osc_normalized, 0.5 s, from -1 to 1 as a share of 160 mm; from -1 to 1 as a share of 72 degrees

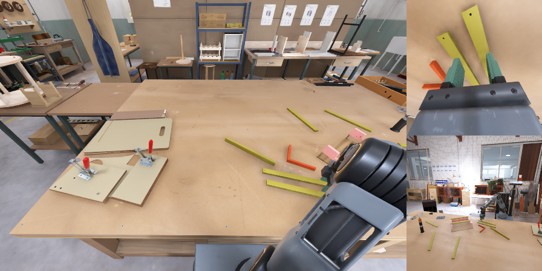R 369 -357 821, 4 -5 -100, -90 43 -6, 46. Base. Camera 25 167 1383, 76 1 -65, 1 -100 0

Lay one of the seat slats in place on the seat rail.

[0.265, 0.560, 0.092, 0.046, -0.048, -0.188, 0.01, 0.000, 0.000, 0.000]
